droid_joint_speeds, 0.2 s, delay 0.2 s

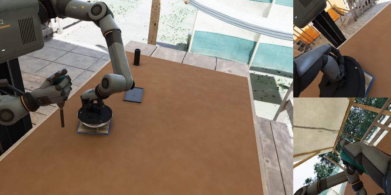R joints 6 58 -30 123 35 23 111, 517 -104 1084, -1 95 32, 98 -4 17, 0, tips 69 94 78, 24 36 85, 6 25 70, -12 22 63. L joints 94 28 -124 63 -31 86 33, 473 58 823, -7 5 -100, 100 6 -7, 0, tips 17 -38 107, 24 -53 109, 6 -44 66, -13 -42 59. Torso joints 612. Base. Camera 1046 -617 1478, -35 76 -55, 87 48 10

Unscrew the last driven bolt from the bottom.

[0.00, -0.01, -0.06, -0.07, -0.02, 0.08, -0.01, 1.00, 0.000, 0.000, 0.000, 0.000, 0.000, 0.000, 0.000, 0.000, 0.000, 0.000, 0.000, 0.000, -0.08, 0.09, -0.03, 0.05, 0.20, -0.26, 0.32, 1.00, 0.000, 0.000, 0.000, 0.000, 0.000, 0.000, 0.000, 0.000, 0.000, 0.000, 0.000, 0.000, 0.029, 0.000, 0.000, 0.00]
